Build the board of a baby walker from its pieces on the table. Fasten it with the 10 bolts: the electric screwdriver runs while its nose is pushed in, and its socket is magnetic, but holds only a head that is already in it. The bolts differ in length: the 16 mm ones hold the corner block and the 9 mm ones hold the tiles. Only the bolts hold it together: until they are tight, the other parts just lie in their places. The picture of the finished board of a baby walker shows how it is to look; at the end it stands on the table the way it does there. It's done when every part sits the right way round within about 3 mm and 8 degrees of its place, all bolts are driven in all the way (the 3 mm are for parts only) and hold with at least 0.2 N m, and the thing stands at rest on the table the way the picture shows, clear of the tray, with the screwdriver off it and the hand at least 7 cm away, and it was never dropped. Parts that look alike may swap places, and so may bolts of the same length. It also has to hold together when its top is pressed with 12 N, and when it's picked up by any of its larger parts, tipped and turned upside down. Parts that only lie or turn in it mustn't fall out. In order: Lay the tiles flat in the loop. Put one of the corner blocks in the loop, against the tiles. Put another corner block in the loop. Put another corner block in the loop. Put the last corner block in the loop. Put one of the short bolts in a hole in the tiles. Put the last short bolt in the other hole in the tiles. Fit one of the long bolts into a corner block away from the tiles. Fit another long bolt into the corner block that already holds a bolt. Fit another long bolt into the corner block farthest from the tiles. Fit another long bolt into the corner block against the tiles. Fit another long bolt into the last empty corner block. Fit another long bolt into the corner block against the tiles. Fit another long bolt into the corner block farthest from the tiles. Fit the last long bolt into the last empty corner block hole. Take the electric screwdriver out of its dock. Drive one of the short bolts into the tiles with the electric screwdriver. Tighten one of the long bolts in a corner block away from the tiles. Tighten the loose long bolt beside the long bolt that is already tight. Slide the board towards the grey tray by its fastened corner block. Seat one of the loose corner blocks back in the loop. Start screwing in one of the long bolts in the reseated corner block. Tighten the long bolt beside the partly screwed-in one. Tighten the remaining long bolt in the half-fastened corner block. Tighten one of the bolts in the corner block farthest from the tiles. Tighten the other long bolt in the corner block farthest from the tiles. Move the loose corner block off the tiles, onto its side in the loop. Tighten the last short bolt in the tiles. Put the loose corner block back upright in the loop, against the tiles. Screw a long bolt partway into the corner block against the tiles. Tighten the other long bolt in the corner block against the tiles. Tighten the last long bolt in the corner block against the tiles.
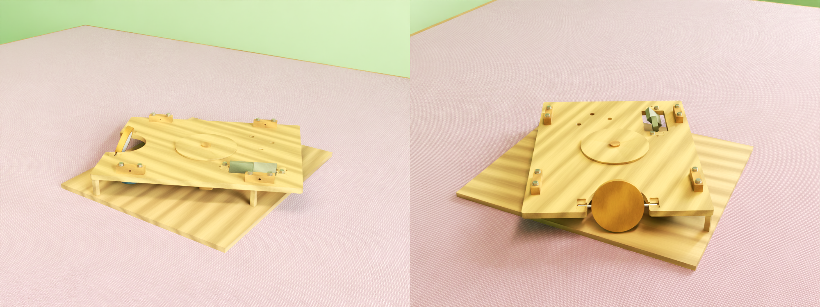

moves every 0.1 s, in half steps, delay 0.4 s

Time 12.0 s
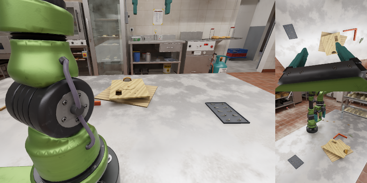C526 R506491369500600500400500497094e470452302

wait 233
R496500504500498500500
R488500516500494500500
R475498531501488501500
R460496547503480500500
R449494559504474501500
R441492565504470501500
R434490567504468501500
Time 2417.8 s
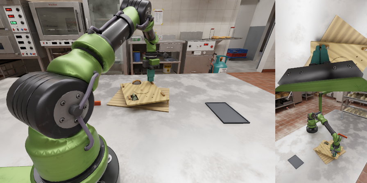C526 R513570424500600500548500412006e494492351

R499500504500574500500e496506504
R499500504500578500500
R499500504500580500500
R499500504500580500500
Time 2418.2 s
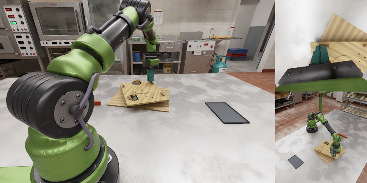C526 R513570424500600500535500406006e493492351

R500500503500580500500
R502500504500580500500
R503502503500580500500
R503502503500580500500
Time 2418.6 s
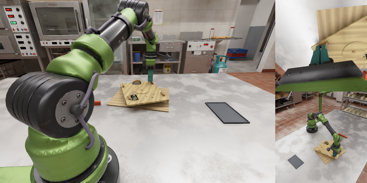C526 R513570425500600500480500402006e492493353

R503502503500580500500
R504502501501580501500
R506500500501580501500
R504502498500580500500
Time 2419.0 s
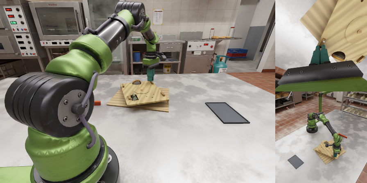C526 R513570426501600500429500430006e490494354

R504502498500580500500
R504502498500580500500
R504502498500580500500
R503502497500580500500
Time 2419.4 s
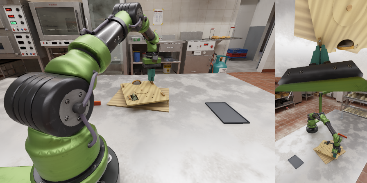C526 R514570426500600501402500481006e488495355

R503502497500580500500
R501502496499580501500
R501502496499580501500
R503502494500580500500
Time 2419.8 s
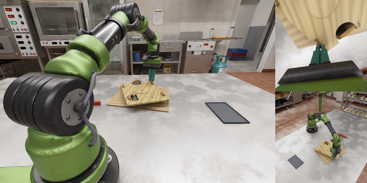C526 R515570426501600501408500539006e486495356

R501502496500580500500
R500502494500580500500
R500502494500574500500
R498500496500560500500
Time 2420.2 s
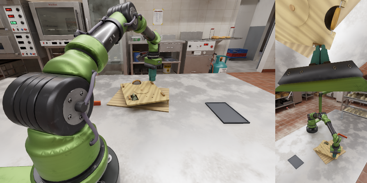C526 R516570426500600500446500584006e484495356

R498500496500542500505
R499500499500520500500
R499500499499506501500
hold
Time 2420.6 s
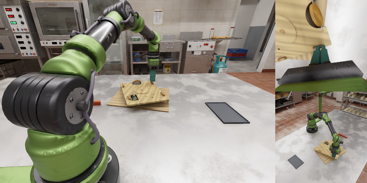C526 R516570425501600501500499600006e482494357

hold
hold
R501500501500494500500
R500500503500480500500
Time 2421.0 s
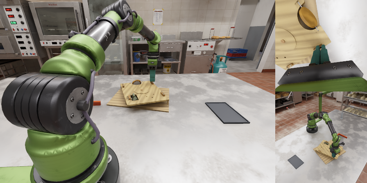C526 R516570424501600500520499598006e481494357

R500498503500462500500
R500498503500440500500
R500500503500426500500
R500500503500422500500
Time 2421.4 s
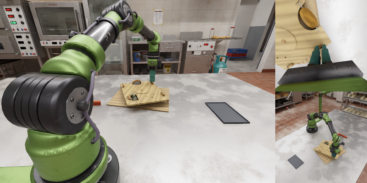C526 R516570424500600500518500598011e481494357

R499500504500420500500
R499500504500420500500
R496500504500420500500
R497500503500420500500
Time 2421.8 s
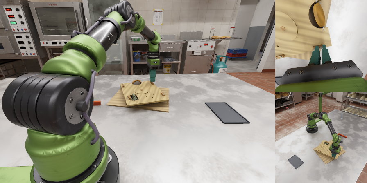C526 R516570425500600500479500598011e483495357

R497500503500420500500
R496500502499420499500
R494500500499420499500
R496500502500420500500
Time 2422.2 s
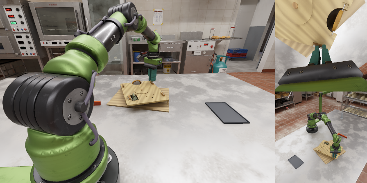C526 R515570426500600500428500569011e485495356

R496500502500420500500
R494500500500420500500
R496500499500420500500
R499500499500420500500
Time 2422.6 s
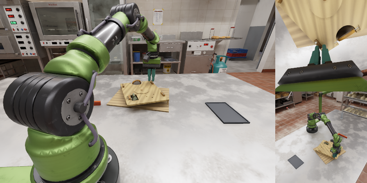C526 R515570426501600500402501517011e487495356

R497498497500420500500
R497498497500420500500
R497500497500420500500
R498502496500420500500
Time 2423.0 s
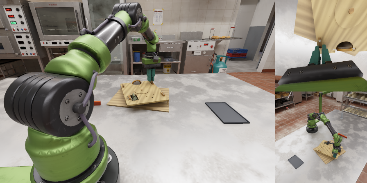C526 R514570426500600500409500459011e488494355

R498502496499420499500
R500500497499420499500
R498500496500420500500
R501500496500420500500
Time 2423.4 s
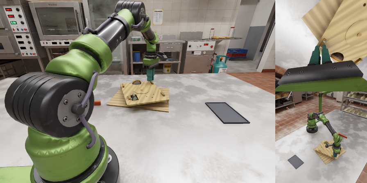C526 R513570426500600500447500415011e490494353

R503498497500426500500
R500498497499440501500
R500500497500458500500
R501500499500480500500
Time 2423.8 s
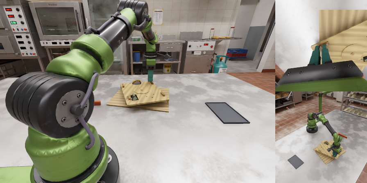C526 R513570425500600500503500400011e492493352

hold
R500500500500500500500
hold
hold
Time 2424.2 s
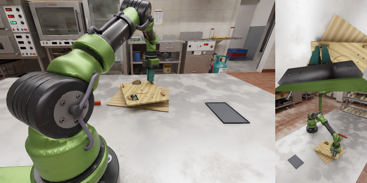C526 R513570424500600500546500411011e494493351

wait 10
R500500500500500500497
hold
hold
hold
hold
R499500501500500500497
hold
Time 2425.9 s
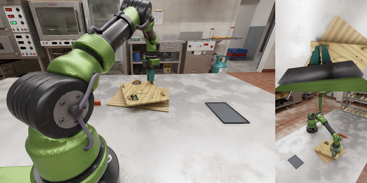C526 R513570424500600500548500412011e494493351

hold
R499500501500504500508
R500500503500520500500
R500500503500538500500
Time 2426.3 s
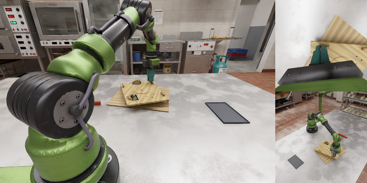C526 R513570424500600500548500412006e494493351

R499500504501558501500
R499500504501574501500
R499500504500580500500
R499502504500580500500
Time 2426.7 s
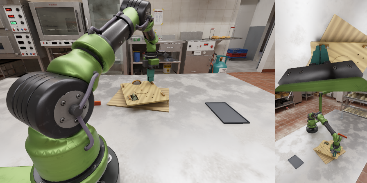C526 R513570424500600499539499408006e494493351

R500500503500580500500
R500500503500580500500
R500500503500580500500
R502500504500580500500
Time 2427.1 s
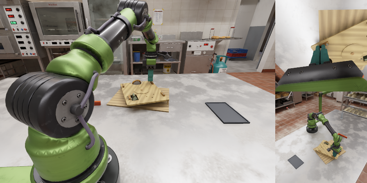C526 R513570425500600500487500401006e492493353

R502502504500580500500
R502502504501580501500
R503502503501580501500
R503500503500580500500e499502501
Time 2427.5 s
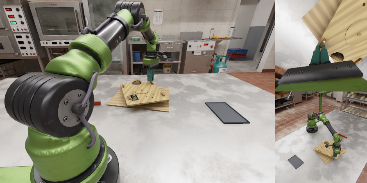C526 R513570426501600500434500425006e490494354

R503502500500580500500
R503502500501580501500
R504502498501580501500
R503502497500580500500
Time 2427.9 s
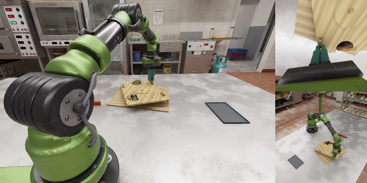C526 R514570426500600500403500474006e488495355

R503502497500580500500
R503502497500580500500
R503502497500580500500
R501502496500580500500
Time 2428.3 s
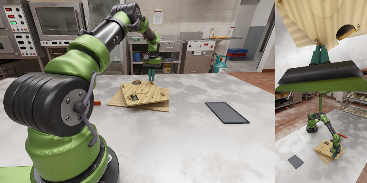C526 R515570426500600501405500532006e487495355

R501502496500580500500
R501502496500580500500
R501502496500580500500
R500502497500574500500
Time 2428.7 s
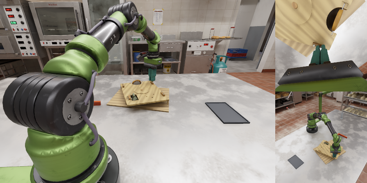C526 R516570426501600500440500580006e485495356

R500502497500560500500
R499502499501542501514
R499502499501522501505
R497502500500506500500
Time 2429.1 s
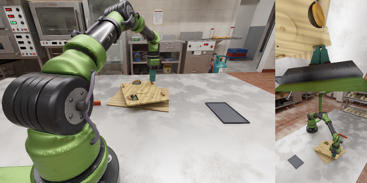C526 R516570425501600500494500600006e482494357

hold
R499502501
R501500499500500500497
R503498500500494500500
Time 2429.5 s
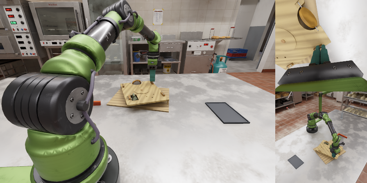C526 R516570424501600500520500598006e481494357

R501500501500480500500
R501502501500462500500
R501500501500440500500
R500498503500426500497
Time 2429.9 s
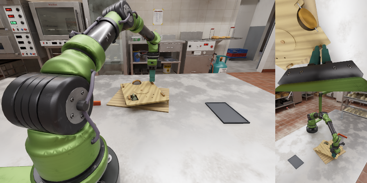C526 R516570424501600500520500598011e481494357

R500498503500420500500
R499500504499420499500
R499500504499420499500
R496500504500420500500
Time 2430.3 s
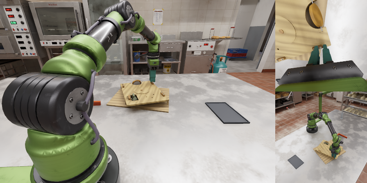C526 R516571425500600500493500600016e482494357

R497500503500420500500
R497500500500420500500
R496500502500420500503
R496498502500420500500
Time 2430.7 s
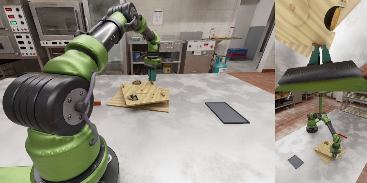C526 R516570426501600500433501574013e485495356

R496498502499420499500
R496500502499420499497
R496502499499422501500
R497500497499422501500
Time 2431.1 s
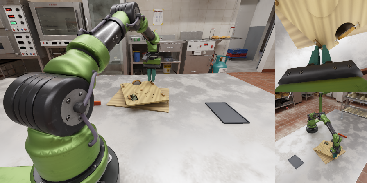C526 R515570426501600501403500524013e487494355

R496498499500420500500
R496498499500420500500
R499500499500420500500
R497502497500420500500
